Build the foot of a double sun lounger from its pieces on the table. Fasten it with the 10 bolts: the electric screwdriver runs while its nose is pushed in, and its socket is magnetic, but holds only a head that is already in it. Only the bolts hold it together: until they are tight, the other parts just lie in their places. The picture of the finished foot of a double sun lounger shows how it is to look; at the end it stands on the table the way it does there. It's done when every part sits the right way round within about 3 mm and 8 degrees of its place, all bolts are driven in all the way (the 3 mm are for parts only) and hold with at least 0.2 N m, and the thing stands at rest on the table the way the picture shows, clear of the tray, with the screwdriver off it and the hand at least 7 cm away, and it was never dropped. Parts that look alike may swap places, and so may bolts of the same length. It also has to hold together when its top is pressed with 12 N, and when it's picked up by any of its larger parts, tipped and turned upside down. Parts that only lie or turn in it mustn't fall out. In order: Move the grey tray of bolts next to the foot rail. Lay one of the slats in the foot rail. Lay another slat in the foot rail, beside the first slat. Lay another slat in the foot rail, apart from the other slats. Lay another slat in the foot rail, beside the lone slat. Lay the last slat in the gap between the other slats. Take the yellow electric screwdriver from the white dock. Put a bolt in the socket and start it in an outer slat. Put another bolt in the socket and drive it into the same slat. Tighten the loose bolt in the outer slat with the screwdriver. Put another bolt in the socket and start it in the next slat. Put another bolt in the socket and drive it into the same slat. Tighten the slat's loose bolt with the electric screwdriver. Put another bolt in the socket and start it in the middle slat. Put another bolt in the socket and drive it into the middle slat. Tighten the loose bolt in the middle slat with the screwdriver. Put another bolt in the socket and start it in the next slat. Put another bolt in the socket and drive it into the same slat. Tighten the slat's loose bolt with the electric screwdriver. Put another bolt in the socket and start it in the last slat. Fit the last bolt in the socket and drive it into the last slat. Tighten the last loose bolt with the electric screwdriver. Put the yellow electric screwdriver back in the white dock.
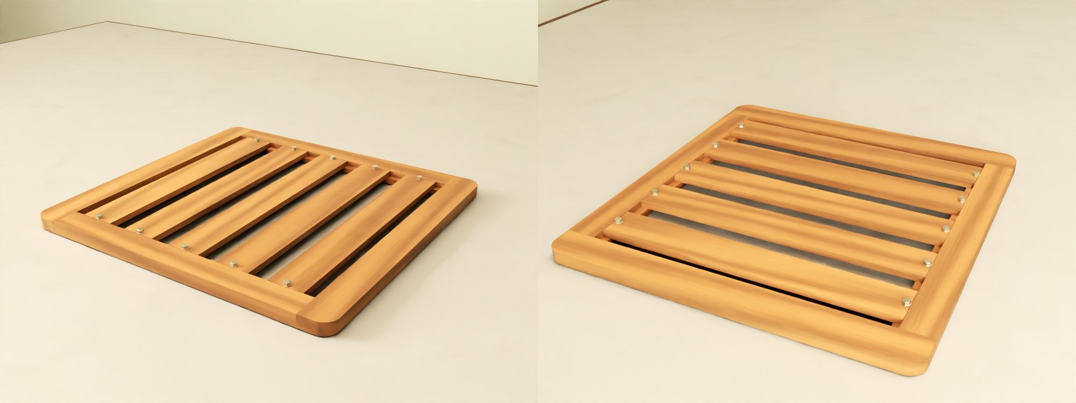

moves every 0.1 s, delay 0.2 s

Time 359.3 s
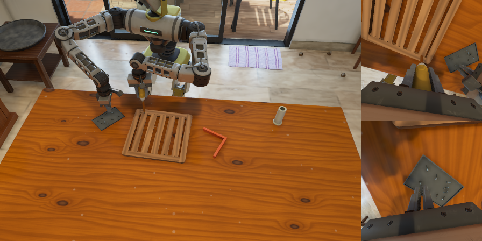C550 R404784509500600500502500400008e355703556 L451756507499600498400499497031e522708494

L500502500
L500501500
hold
hold
hold
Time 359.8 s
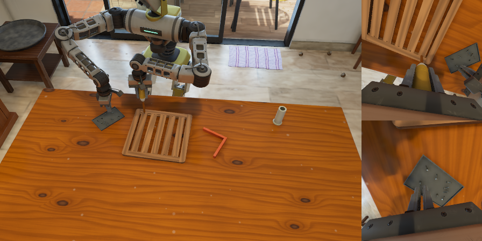C550 R404784509500600500502500400008e355703556 L451757507499600498400499497031e522709494

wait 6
L501500500
L502501500
L503501500
hold
L500501501
L498501501
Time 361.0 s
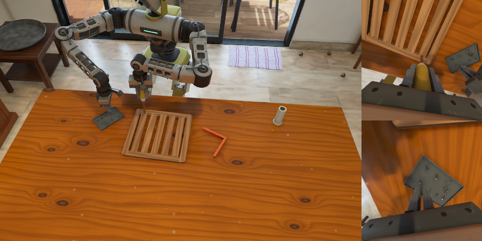C550 R404784509500600500502500400008e355703556 L451757507498600498400498497031e523709494

L500501499
L502502498501500499500
L502502500
L501502502
L499502501
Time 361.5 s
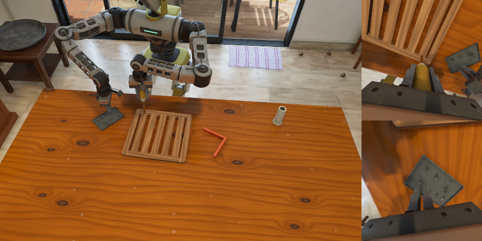C550 R404784509500600500502500400008e355703556 L451757507499600499400499497031e523709494

L499502499
L500502499
L502502500
hold
hold
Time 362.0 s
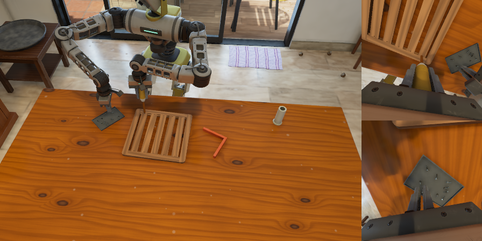C550 R404784509500600500502500400008e355703556 L451758507499600499400499497031e522709494

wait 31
R500501500500501500500
R500503501500503500500 L500501500
R500506501500506500500 L500500500
R499509502500509500500 L500501500
R499509501500509500500
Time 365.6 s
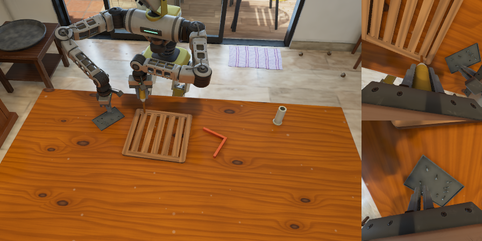C550 R404785509500600500500500400008e355703556 L451757507499600499400499497031e523709494

R500508501500506500500 L500502501
R500507500500503500500
R500506500 L500503500
R500505500
R501504500 L501502500
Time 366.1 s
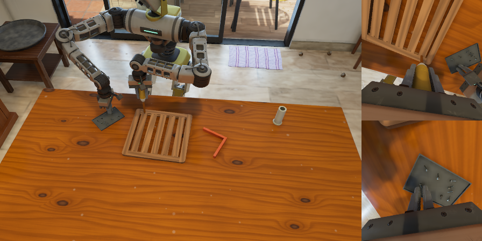C550 R404789510500600500489500401008e356705556 L451758507499600499400499497031e522709494

hold
R500501500 L501500500
R500501500500500500492 L501499500
L500500501
L500501500
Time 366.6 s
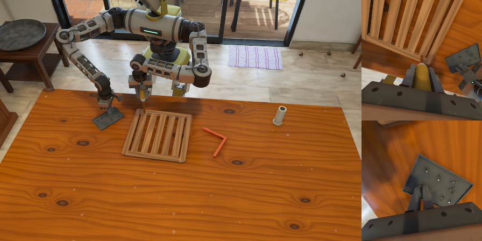C550 R404791510500600500488500401008e356706555 L451757507499600499400499497031e522709494

L501501499
L502501499
L500501502
L498501502
L499501499
